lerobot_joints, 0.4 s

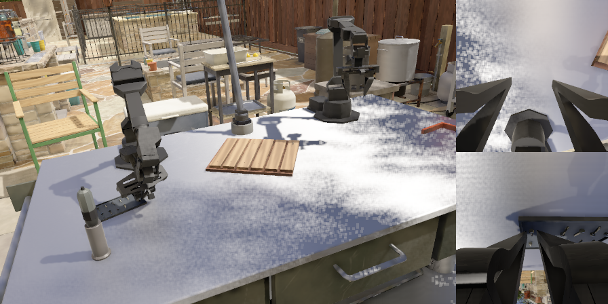R joints -1 30 94 -12 89 -18, 401 -520 22, -54 -21 -82, 36 -93 0, 13. L joints 24 -16 113 0 78 -1, 326 350 191, 8 -4 -100, -42 -91 0, 54. Camera 1384 -551 574, -86 29 -41, 35 93 -8
{"right_j1.pos": -1.1, "right_j2.pos": 30.3, "right_j3.pos": 94.0, "right_j4.pos": -12.5, "right_j5.pos": 89.0, "right_j6.pos": -18.2, "right_grip.pos": 20, "left_j1.pos": 24.3, "left_j2.pos": -15.5, "left_j3.pos": 113.1, "left_j4.pos": 0.0, "left_j5.pos": 77.6, "left_j6.pos": -0.8, "left_grip.pos": 82}

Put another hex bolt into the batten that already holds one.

{"right_j1.pos": -1.5, "right_j2.pos": 30.5, "right_j3.pos": 93.7, "right_j4.pos": -12.9, "right_j5.pos": 88.6, "right_j6.pos": -18.7, "right_grip.pos": 12, "left_j1.pos": 24.3, "left_j2.pos": -15.5, "left_j3.pos": 113.1, "left_j4.pos": 0.0, "left_j5.pos": 77.6, "left_j6.pos": -0.8, "left_grip.pos": 82}
